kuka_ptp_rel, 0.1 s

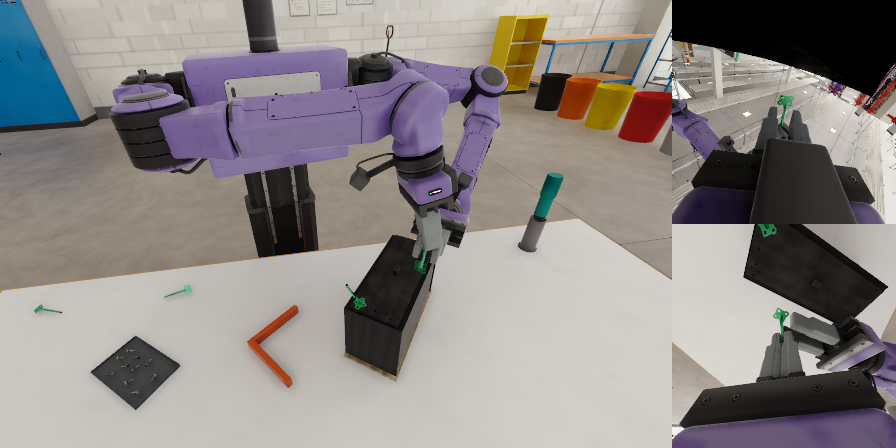R joints 92 -4 92 71 -65 -95 26, 498 163 1030, 14 20 -97, -97 20 -10, 4. L joints 75 78 65 122 81 -40 9, 486 169 996, 67 -74 6, 74 67 -8, 20. Torso joints 786. Base. Camera 824 -102 1334, -79 25 -56, 33 94 -4

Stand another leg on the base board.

R: PTP_REL {A1 -0.21, A2 0.47, A3 0.07, A4 0.90, A5 -0.57, A6 0.59, A7 -0.31}
R: GRIP(0.0)
L: PTP_REL {A1 0.16, A2 2.49, A3 -0.84, A4 0.39, A5 -3.37, A6 -0.91, A7 3.10}
